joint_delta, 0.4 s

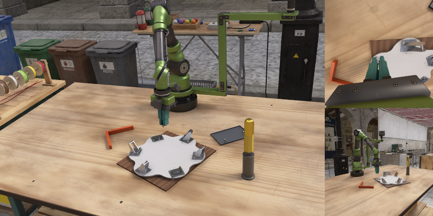R joints 27 12 39 130 -27 43 24, 314 43 81, 8 -1 -100, 22 98 0, 8. Camera 1436 589 783, -80 -39 -45, -39 92 -10

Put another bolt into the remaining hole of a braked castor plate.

R442535431549403363666497
